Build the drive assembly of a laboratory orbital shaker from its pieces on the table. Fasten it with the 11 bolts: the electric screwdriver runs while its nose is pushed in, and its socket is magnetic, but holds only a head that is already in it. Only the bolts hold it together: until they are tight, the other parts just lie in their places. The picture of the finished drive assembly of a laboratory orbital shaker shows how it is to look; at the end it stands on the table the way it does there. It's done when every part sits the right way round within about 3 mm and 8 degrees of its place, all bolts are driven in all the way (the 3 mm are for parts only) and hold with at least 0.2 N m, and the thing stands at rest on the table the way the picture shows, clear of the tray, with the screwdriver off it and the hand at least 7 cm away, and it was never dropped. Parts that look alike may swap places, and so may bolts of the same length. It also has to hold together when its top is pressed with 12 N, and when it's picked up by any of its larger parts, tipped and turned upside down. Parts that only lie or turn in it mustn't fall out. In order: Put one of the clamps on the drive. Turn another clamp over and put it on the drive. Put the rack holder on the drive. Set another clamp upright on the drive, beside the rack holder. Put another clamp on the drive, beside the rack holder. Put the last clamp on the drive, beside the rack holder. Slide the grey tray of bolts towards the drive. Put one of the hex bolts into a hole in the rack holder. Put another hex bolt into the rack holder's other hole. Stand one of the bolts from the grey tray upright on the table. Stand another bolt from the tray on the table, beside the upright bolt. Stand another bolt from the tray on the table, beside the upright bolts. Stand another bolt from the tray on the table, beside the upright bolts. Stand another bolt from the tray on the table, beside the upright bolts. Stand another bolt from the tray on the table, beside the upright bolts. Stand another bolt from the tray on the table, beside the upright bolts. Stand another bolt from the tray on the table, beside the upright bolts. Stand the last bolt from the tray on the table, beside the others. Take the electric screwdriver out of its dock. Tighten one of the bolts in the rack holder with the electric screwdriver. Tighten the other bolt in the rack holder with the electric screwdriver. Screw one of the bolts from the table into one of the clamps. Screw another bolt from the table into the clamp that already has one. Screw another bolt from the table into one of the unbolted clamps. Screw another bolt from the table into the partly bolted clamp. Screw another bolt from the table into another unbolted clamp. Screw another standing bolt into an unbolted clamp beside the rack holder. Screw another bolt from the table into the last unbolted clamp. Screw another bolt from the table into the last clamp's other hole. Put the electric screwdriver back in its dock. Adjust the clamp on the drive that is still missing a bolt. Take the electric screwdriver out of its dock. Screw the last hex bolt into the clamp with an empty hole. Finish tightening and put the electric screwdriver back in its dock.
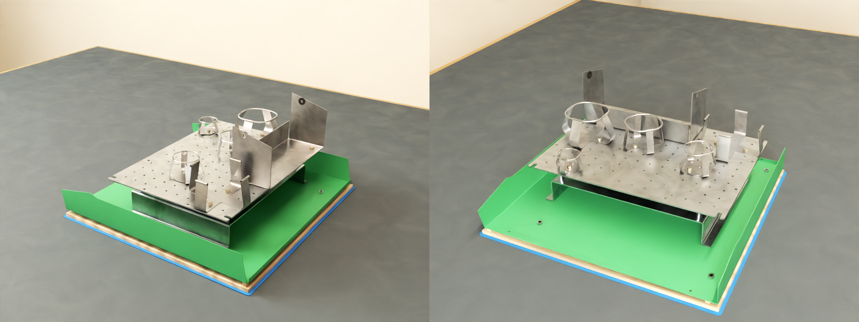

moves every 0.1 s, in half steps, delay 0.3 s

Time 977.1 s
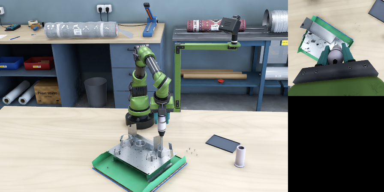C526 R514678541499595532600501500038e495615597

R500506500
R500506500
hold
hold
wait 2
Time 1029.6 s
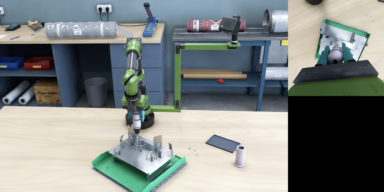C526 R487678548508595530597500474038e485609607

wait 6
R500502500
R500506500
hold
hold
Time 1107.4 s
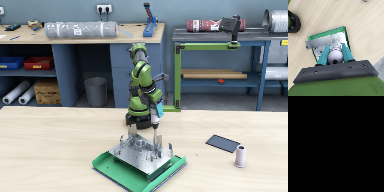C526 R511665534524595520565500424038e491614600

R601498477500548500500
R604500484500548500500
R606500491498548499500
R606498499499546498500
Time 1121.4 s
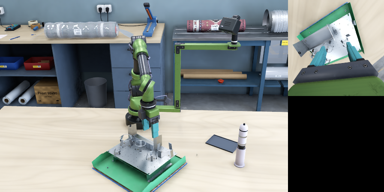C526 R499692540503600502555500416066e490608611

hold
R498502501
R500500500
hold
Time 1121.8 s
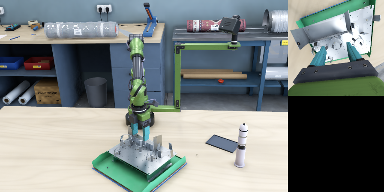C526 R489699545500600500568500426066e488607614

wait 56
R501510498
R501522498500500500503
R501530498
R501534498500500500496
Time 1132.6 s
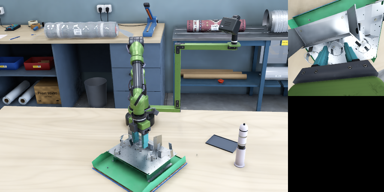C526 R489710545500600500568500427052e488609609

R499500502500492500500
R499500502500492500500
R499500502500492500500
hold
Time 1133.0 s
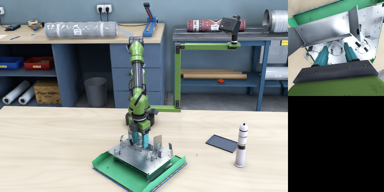C526 R489710545500600500571500429052e488609609

hold
R500500500502496501500
hold
hold
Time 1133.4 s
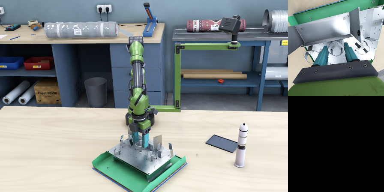C526 R489710545500600500573500432052e488609609

hold
hold
hold
hold
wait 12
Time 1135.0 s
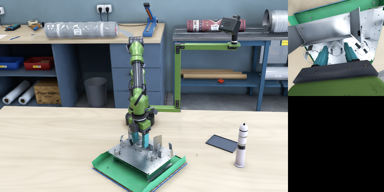C526 R489710545500600501574500432052e488609609

hold
hold
hold
hold
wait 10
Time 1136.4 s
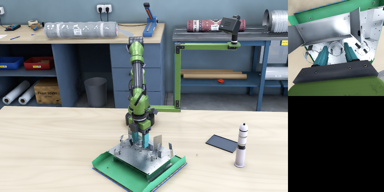C526 R489710545500600501574500433052e488609609

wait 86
R499500502500498500500
R499500502500496500500
R499500502500492500500
R497500503500490500500
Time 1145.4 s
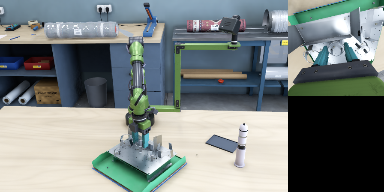C526 R489710545500600501574500433052e488609609

R497500503500490500500
R497500505502490501500
hold
R497500505502496501500
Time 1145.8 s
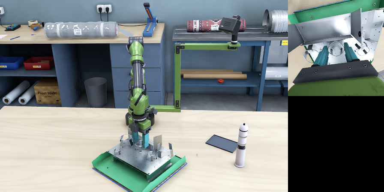C526 R489710545500600500576500435052e488609609

hold
hold
hold
hold
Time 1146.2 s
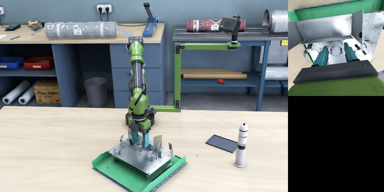C526 R489709545500600500579500438052e487609609

hold
hold
hold
hold
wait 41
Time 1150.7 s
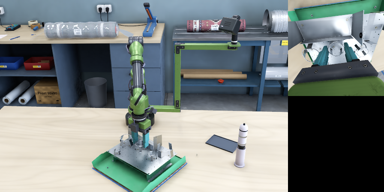C526 R489709545500600500579500439051e487609609

hold
hold
hold
hold
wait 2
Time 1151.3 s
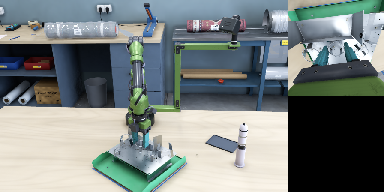C526 R489709545500600500579500439051e487609609

hold
hold
R497500503500502500514
R499500502500502500506
R500500500
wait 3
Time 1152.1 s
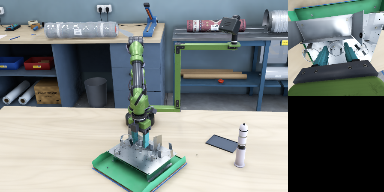C526 R489709545500600500579500439053e487608610

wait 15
R500500500500502500500
R500500500500506500500
R500500500500508500500
R500500500500508500500
R498500499500508500500
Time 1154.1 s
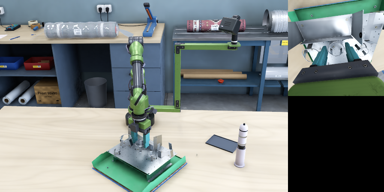C526 R489709545500600500578500438057e487609609

R498500499500508500500
R501500498500508500500
R501498498500508500500
R498498499500510500500
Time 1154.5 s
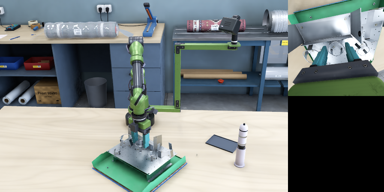C526 R489709545500600500575500433057e488609609

R498500499500510500500
R500500500500508500500
R500500500500508500500
R498500499500508500500
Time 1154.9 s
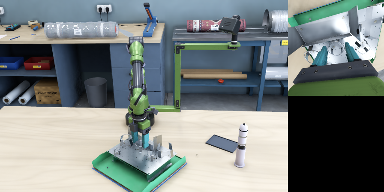C526 R489709545500600500570500429057e488609609

R498500499500508500500
R498500499500508500500
R500500500500508500500
R500500500500508500500
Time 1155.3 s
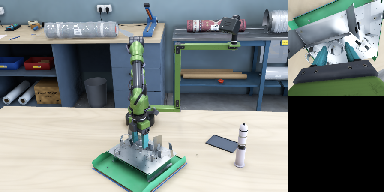C526 R489709545500600500566500424057e488609609

R498500499500508500500
R498500499500508500500
R501500498500510500500
R501500498500508500500
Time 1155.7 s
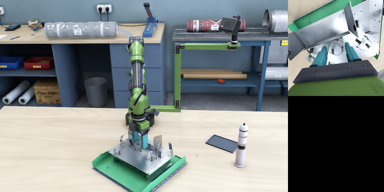C526 R489709545500600500561500421057e488609609

R500500500500508500500
R498500499500508500500
R498500499500508500500
R500500500500508500500
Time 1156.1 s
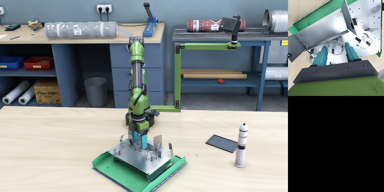C526 R488709544500600500556500417057e488609609

R500500500500508500500
R498498499500508500500
R498498499500510500500
R500500500500510500500
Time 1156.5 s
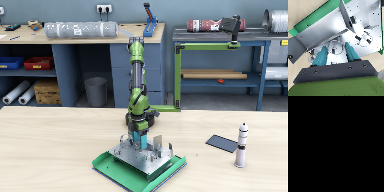C526 R488709544500600500550500414057e488609609

R500500500500508500500
R498500499500508500500
R498500499500508500500
R500500500500508500500
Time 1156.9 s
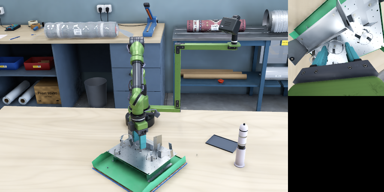C526 R488709544500600500544500410057e489609609

R500500500500508500500
R498500499500508500500
R498500499500508500500
hold
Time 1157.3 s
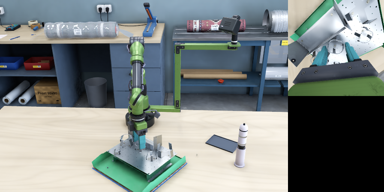C526 R488709544500600500539500408057e489609609

hold
hold
hold
hold
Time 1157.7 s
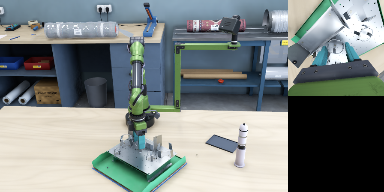C526 R488709544500600500534500406057e489609609

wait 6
R500500500500500500460
R500500500500500500460
R500500500500500500460
hold
R500500500500500500460
R500500500500500500490
R500500500500500500490
R500500500500500500490
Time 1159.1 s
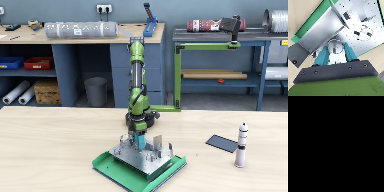C526 R488709544500600500534500406051e489609609

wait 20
R499500502500498500500
R499500504
R499500504500496500500
R498500506500494500500
R498500508500492500500
R498500508502490501500
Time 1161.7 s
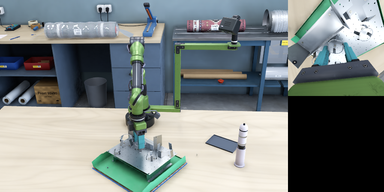C526 R488709544500600500534500406050e489609609

R498500508502490501500
R499500510502490501500
R499500510502490499500
R499500510504490499500
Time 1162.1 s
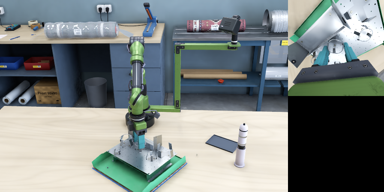C526 R488709544500600499537499407051e489609609

R497500510
hold
hold
hold
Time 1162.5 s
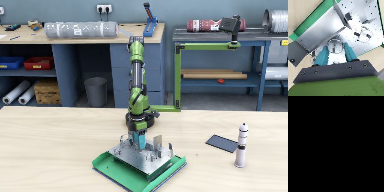C526 R488709544501600498540498409051e488608610

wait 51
R497500510504496501515
R498500506502498501508
R499500502500500500500
R501498498
R501500496500500500500
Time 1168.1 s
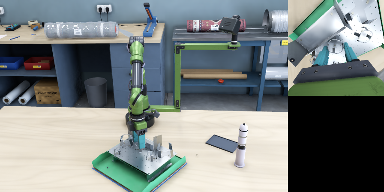C526 R488709544501600499541498409051e488608610

R501500498
R500500500
hold
hold
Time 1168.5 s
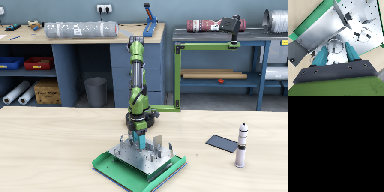C526 R488709544501600498540498409059e488608610

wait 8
R500500500500498500500
R500500500502494501500
R500500500504492501500
R500502500502490501500
R500502500502490501500
R500500500501490502500
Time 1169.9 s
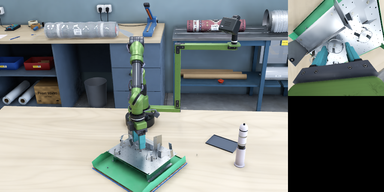C526 R488709544501600499542499409059e488609609

R501500498501490502500
R502500501504490501500
R500502500504490501500
R500502500501488502500
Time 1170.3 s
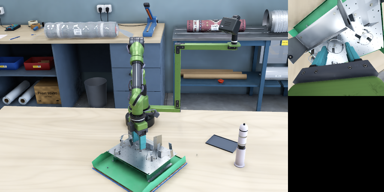C526 R488709544500600501549501413059e488609608

R500500500501490502500
R500500500502490501500
R501500498504490501500
R500502500503490503500
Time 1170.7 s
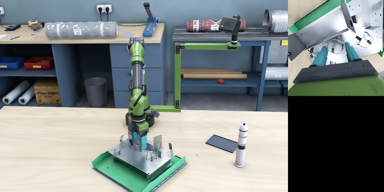C526 R488709544498600502556503417059e489609607

R502502501501490502500
R500500500502490501500
R500500500502490501500
R500500500501490502500
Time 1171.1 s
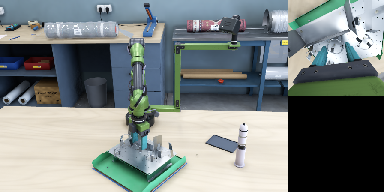C526 R488709544497600504562506421059e489610606

R500502500501490502500
R501502498501490502504
R501500498501490502500
R500500500501490502500
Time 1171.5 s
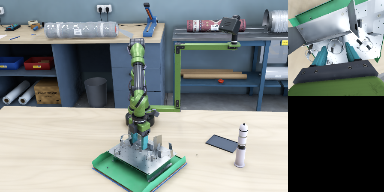C526 R488710544495600505567507426059e489610606

R500500500503488503500
R500502500504488501504
R500502500502490501497
R498500499501490502500
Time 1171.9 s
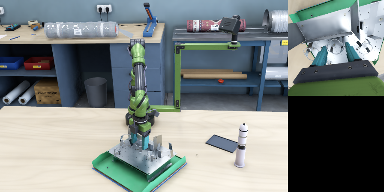C526 R488710543493600506572509432059e489610605

R500500500501490502500
R501500498501490502508
R501500498501490502500
R500500500503492503500
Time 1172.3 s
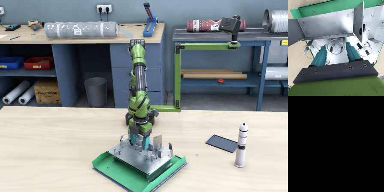C526 R488710543491599507578512438063e489611605

R500502500503494505500
R500502500504498507500
R498502501504500507500
R498502501504500507500
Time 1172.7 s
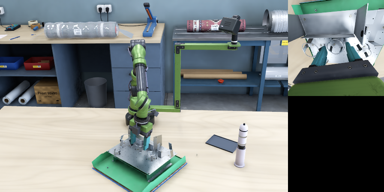C526 R488710543489599508582514444061e490611604

R498502501506500508500
R500502500506500508500
R500502500504500507500
R498502501504500507500
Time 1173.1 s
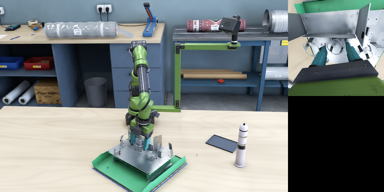C526 R487710543483598511581520445061e491612602

R498502501506500508500
R500502500506500508500
R500502500504500507500
R498500501504500507500
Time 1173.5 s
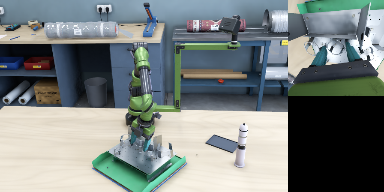C526 R487711544478596515580527446061e493613600

hold
hold
hold
hold
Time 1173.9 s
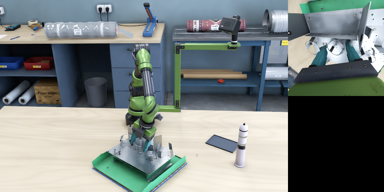C526 R487711544472594519578533447061e494615598

Re512502501
hold
hold
hold
hold
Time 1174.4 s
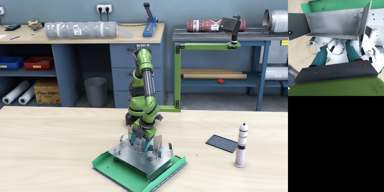C526 R487711544472594519578534448061e495615598

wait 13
R500502500500500500460
R500502500500500500460
R500500500500500500460
hold
R500500500500500500460
R499500502500500500490
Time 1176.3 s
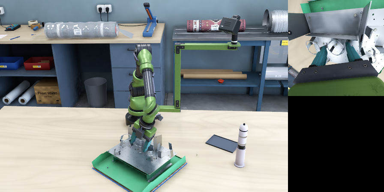C526 R487711544472594519578534448061e496615598

R499500502500500500490
R499500502500500500490
hold
hold
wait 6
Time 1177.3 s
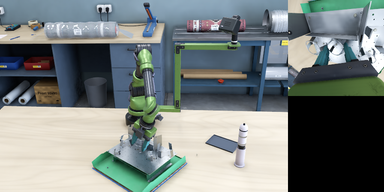C526 R487711544471594519578534448048e496615598

hold
hold
hold
hold
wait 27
